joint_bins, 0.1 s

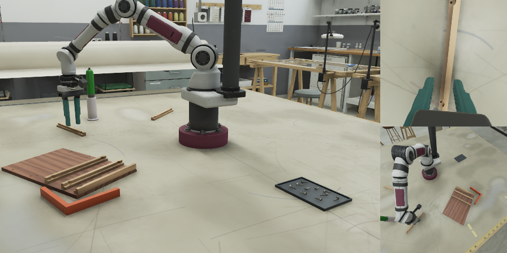R joints 37 53 78 -16 58 18, 387 -298 44, 0 -1 -100, -94 -34 0, 28. Camera 574 1058 379, -43 -87 -26, -90 44 0

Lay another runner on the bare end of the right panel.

129 130 128 129 125 128 90
